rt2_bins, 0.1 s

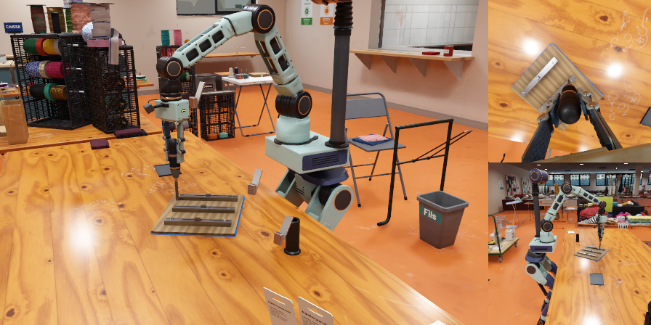R 532 92 211, 1 0 -100, 50 -87 1, 35. Base. Camera 881 1400 620, -39 -86 -31, -91 42 -2

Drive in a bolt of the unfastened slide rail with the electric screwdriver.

0 134 139 129 128 128 128 208 128 128 128
